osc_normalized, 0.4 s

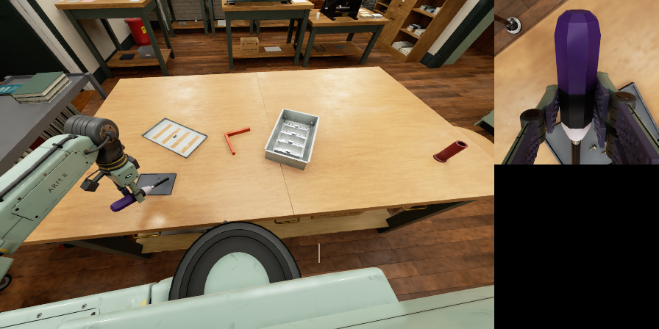R 517 323 835, -15 11 -98, 61 79 -1, 30. Base. Head -8 54. Camera 229 -10 1335, 58 -8 -81, -14 -99 0

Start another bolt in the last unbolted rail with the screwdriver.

[0.023, 0.027, -0.003, -0.001, -0.009, -0.063, 1.00, 0.000, 0.000, 0.000, 0.000, 0.000]
